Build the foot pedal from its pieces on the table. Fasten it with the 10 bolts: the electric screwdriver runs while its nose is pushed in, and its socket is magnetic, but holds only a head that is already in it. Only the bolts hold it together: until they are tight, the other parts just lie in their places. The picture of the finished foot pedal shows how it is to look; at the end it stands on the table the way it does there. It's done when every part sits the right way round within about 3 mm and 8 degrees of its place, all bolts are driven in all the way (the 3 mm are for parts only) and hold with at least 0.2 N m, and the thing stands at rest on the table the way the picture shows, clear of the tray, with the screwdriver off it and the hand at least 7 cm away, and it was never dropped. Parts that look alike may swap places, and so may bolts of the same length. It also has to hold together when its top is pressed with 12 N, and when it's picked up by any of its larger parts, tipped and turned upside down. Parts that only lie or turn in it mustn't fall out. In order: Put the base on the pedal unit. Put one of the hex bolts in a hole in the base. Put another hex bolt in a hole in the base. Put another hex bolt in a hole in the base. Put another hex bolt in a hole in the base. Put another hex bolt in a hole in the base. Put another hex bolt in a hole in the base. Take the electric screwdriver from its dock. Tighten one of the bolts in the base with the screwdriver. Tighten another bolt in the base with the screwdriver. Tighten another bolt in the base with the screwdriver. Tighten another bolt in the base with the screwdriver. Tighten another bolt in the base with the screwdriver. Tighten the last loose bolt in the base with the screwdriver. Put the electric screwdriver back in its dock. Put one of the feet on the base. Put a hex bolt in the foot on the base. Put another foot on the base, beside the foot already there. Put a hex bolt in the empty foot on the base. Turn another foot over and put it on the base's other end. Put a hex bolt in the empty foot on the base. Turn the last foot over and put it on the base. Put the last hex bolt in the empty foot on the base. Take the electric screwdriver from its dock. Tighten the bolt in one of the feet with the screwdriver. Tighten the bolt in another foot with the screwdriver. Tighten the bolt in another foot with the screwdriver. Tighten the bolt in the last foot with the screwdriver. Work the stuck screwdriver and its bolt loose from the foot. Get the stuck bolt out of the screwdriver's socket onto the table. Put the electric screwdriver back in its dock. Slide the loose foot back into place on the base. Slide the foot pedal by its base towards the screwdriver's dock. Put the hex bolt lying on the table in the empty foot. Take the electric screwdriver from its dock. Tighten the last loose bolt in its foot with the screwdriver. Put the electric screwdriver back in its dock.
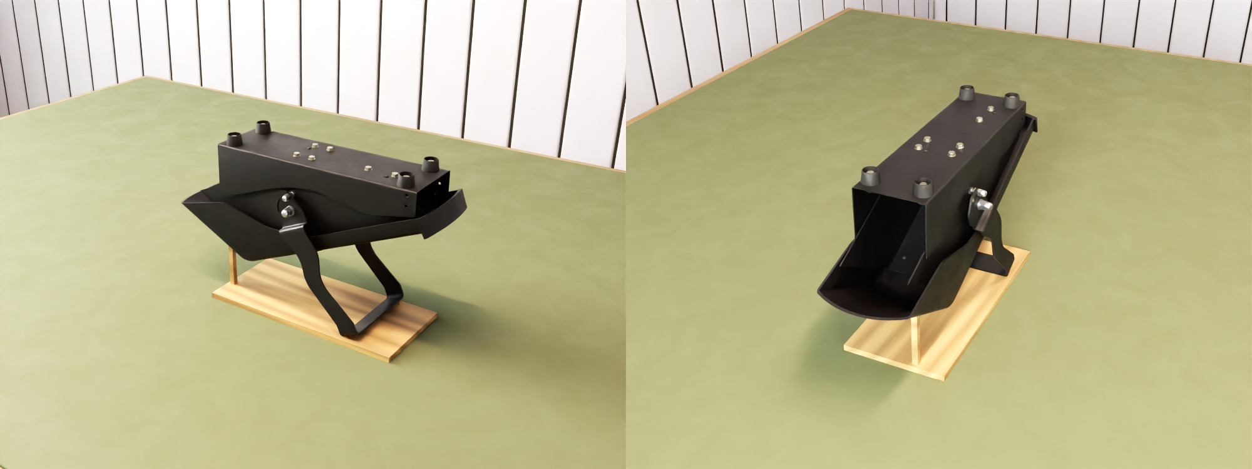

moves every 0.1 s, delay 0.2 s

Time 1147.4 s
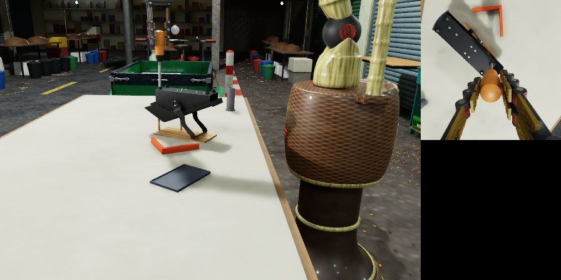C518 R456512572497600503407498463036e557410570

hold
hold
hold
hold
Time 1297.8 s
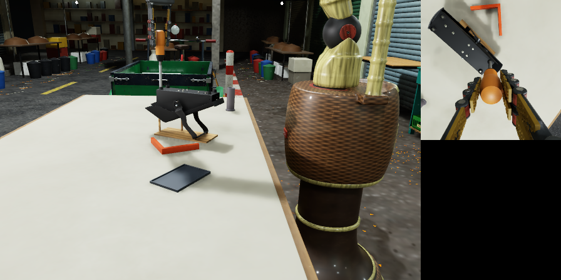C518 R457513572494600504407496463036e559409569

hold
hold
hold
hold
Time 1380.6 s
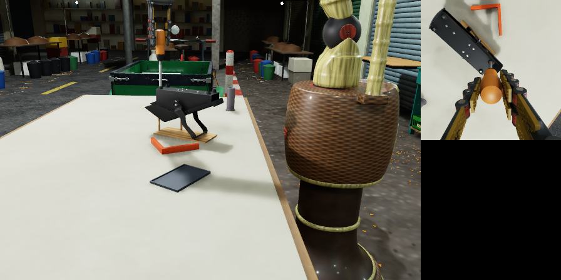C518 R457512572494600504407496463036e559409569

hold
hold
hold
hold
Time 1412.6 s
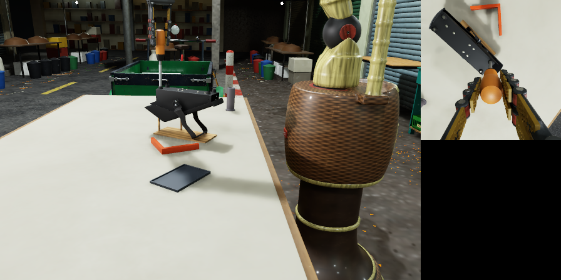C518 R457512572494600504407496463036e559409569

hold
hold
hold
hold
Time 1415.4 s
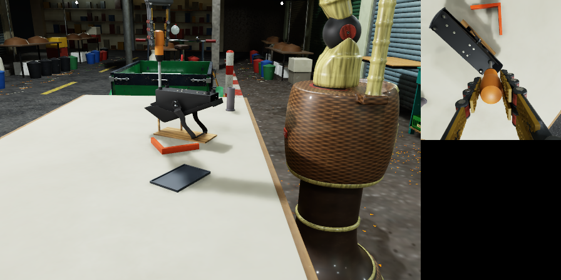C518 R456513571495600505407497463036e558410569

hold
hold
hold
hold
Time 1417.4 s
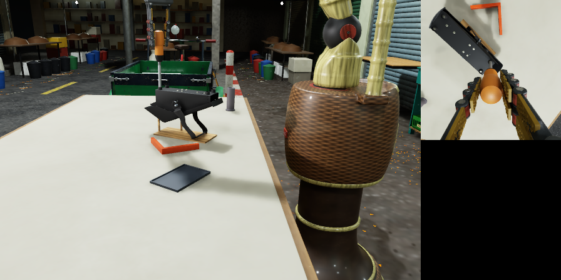C518 R456513571495600505407497463036e557410569

hold
hold
hold
hold
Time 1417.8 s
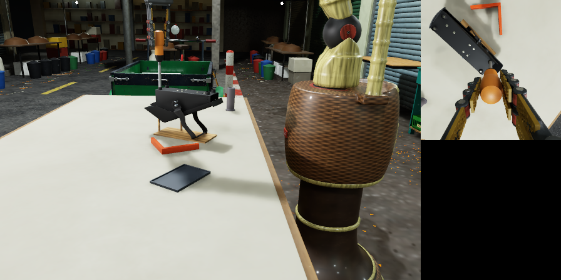C518 R456513572495600505407497463036e557410569

hold
hold
hold
hold
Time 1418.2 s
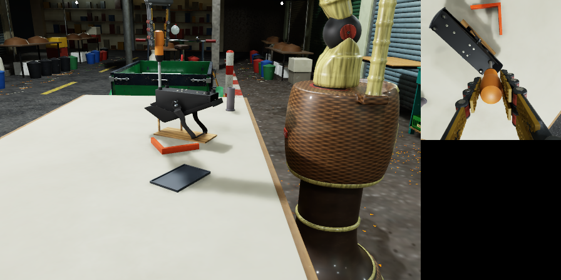C518 R456513572495600505407497463036e557410569

hold
hold
hold
hold
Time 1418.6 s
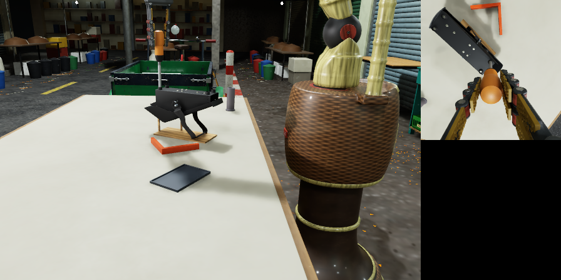C518 R456513572495600505407497463036e557410569

hold
hold
hold
hold
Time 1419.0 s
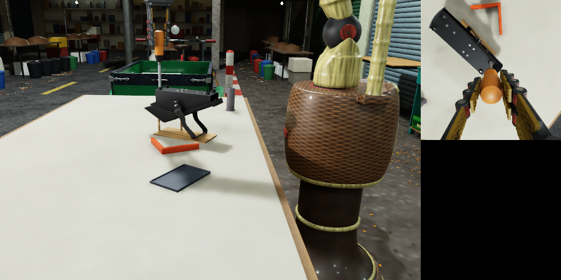C518 R456513572495600505407497463036e557410569

hold
hold
hold
hold
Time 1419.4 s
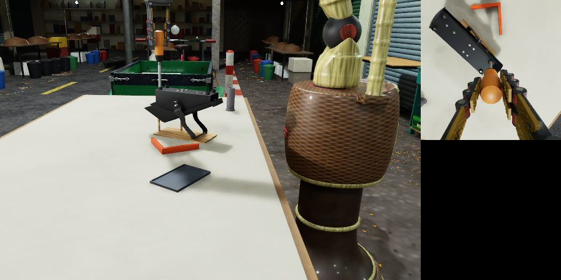C518 R456513571495600505407497463036e557410569

hold
hold
hold
hold
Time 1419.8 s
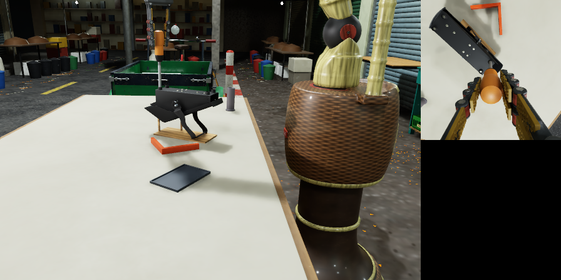C518 R456513572495600505407497463036e557410569

hold
hold
hold
hold
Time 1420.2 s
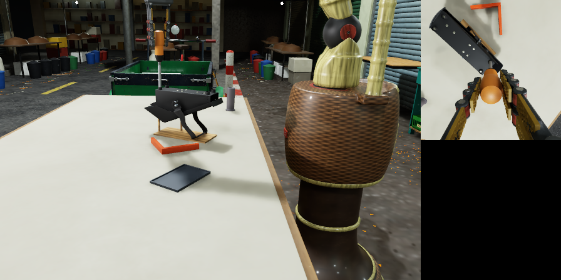C518 R456513572495600505407497463036e557410569

hold
hold
hold
hold
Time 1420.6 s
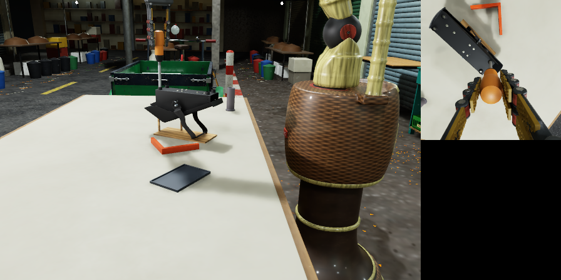C518 R456513572495600505407497463036e557410569

hold
hold
hold
hold
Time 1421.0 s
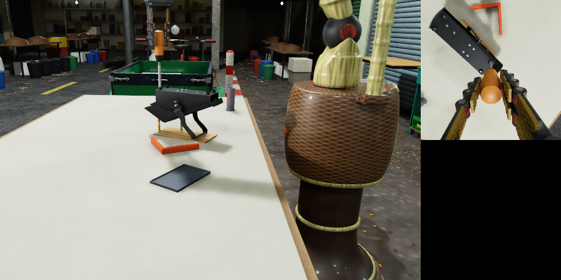C518 R456513571495600505407497463036e557410569

hold
hold
hold
hold
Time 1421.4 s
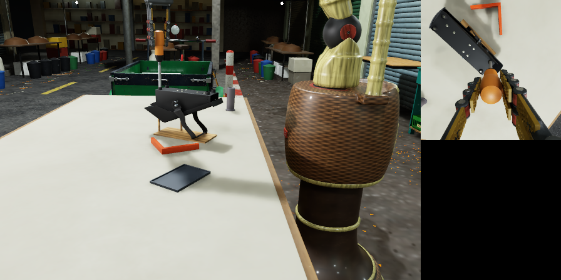C518 R456513571495600505407497463036e557410569

hold
hold
hold
hold
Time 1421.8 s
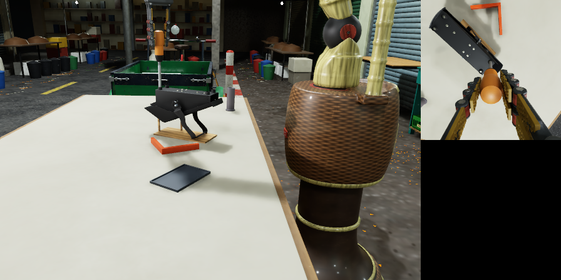C518 R456513572495600505407497463036e557410569

hold
hold
hold
hold
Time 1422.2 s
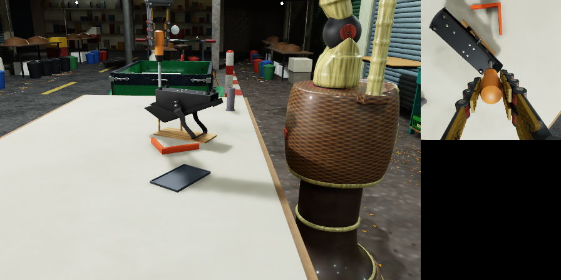C518 R456513572495600505407497463036e557410569

hold
hold
hold
hold
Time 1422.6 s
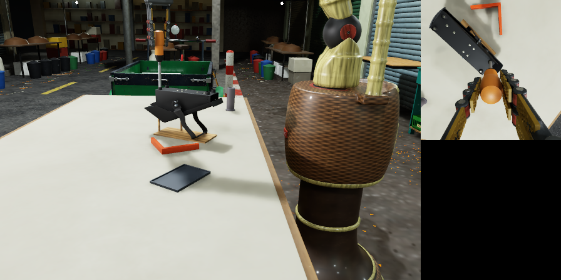C518 R456513571495600505407497463036e557410569

hold
hold
hold
hold
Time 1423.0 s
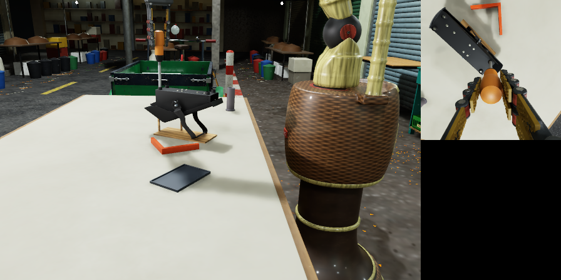C518 R456513572495600505407497463036e557410569

hold
hold
R502500501500500498522
hold
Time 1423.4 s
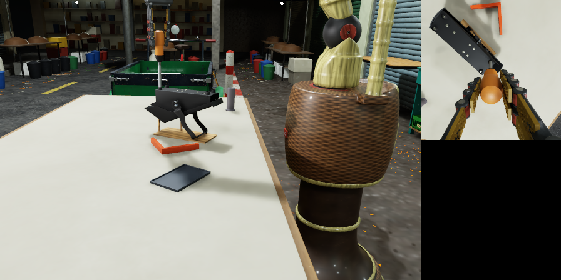C518 R456513572495600505407497463036e557410569

hold
hold
hold
hold
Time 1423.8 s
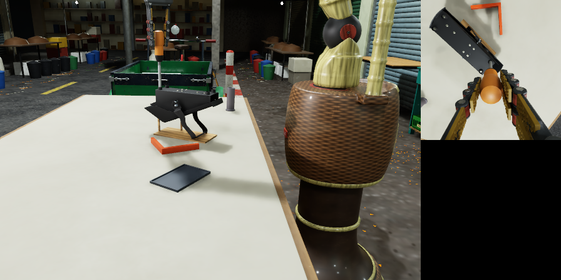C518 R456513572495600505407497463036e557410569

hold
R501498501
hold
hold
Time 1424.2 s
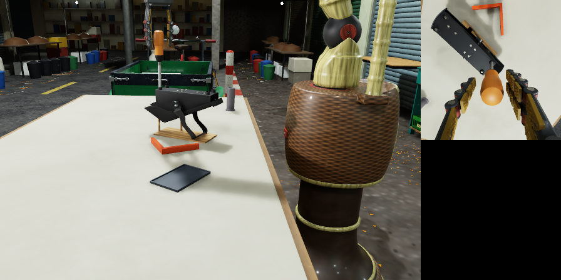C518 R456513571497600505407499463058e556410569

hold
hold
hold
hold
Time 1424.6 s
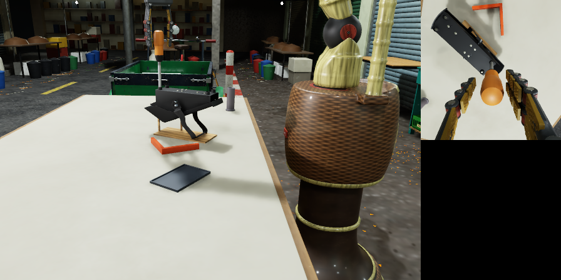C518 R456513571497600505407499463058e556411569

hold
hold
hold
hold
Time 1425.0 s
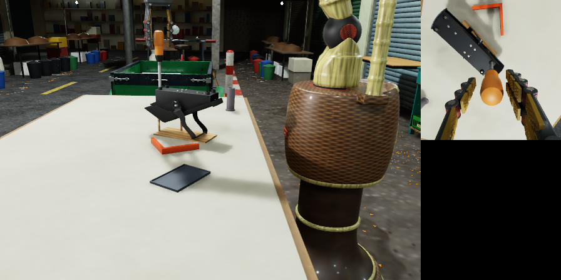C518 R456513571497600505407499463058e556411569

hold
hold
hold
hold
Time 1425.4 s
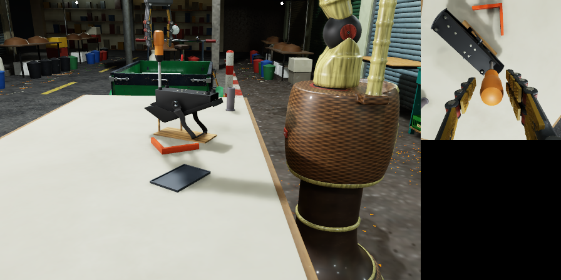C518 R456513571497600505407499463058e556411569

hold
hold
hold
hold
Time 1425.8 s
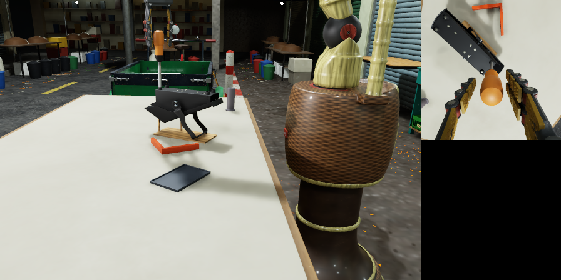C518 R456513571497600505407499463058e556411569

hold
hold
R501498501499505500500
R501498501499513500500
